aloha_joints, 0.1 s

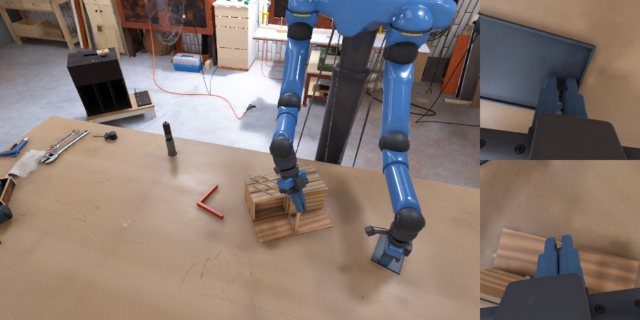R joints -23 53 48 25 -78 -49, 696 150 154, 17 53 -83, 95 -30 0, 6. L joints 24 45 45 0 -90 72, 626 460 15, 0 0 -100, 100 10 0, 10. Torso joints 604. Base. Camera 1336 359 948, -60 -44 -67, -58 81 -1
[0.422, 0.784, 0.782, 0.002, -1.575, 1.248, 0.10, -0.406, 0.918, 0.842, 0.442, -1.370, -0.863, 0.07, 0.604, 0.000, 0.000, 0.000]

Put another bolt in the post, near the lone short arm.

[0.421, 0.785, 0.778, 0.002, -1.573, 1.248, 0.00, -0.405, 0.919, 0.841, 0.442, -1.370, -0.863, 0.00, 0.604, 0.000, 0.000, 0.000]
